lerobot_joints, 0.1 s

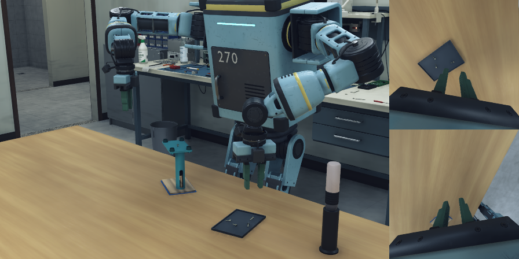R joints 109 62 -113 122 87 -76 -61, 366 -289 231, 0 0 -100, -86 -50 0, 24. L joints 90 59 -110 106 -103 65 -74, 401 330 110, 0 0 -100, -83 56 0, 27. Torso joints 511. Base. Camera 1469 1200 650, -67 -69 -27, -72 70 -1
{"right_j1.pos": 109.3, "right_j2.pos": 61.6, "right_j3.pos": -112.5, "right_j4.pos": 122.1, "right_j5.pos": 87.0, "right_j6.pos": -76.2, "right_j7.pos": -60.5, "right_grip.pos": 22, "left_j1.pos": 90.1, "left_j2.pos": 59.1, "left_j3.pos": -109.7, "left_j4.pos": 105.9, "left_j5.pos": -103.0, "left_j6.pos": 65.2, "left_j7.pos": -73.7, "left_grip.pos": 25, "t1.pos": 511.2, "forward.pos": 0.0, "left.pos": 0.0, "turn_left.pos": 0.0}

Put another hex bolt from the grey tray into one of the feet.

{"right_j1.pos": 109.3, "right_j2.pos": 61.6, "right_j3.pos": -112.5, "right_j4.pos": 122.1, "right_j5.pos": 87.1, "right_j6.pos": -76.2, "right_j7.pos": -60.5, "right_grip.pos": 22, "left_j1.pos": 89.6, "left_j2.pos": 58.8, "left_j3.pos": -110.4, "left_j4.pos": 105.6, "left_j5.pos": -103.6, "left_j6.pos": 64.2, "left_j7.pos": -87.4, "left_grip.pos": 25, "t1.pos": 511.2, "forward.pos": -0.1, "left.pos": 0.1, "turn_left.pos": 0.0}
